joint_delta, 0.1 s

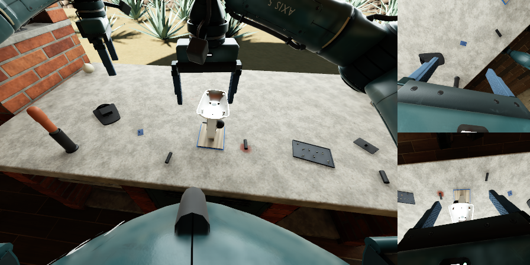R joints 100 17 -74 94 -79 108 -100, 416 -27 315, 0 0 -100, 0 100 0, 110. L joints 107 24 -92 44 -83 105 -54, 606 257 323, 0 0 -100, -96 -27 0, 110. Torso joints 354. Base. Camera 109 -2 522, 68 -2 -73, -3 -100 0

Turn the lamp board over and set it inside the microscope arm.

L497502500505500497502460 B500500500
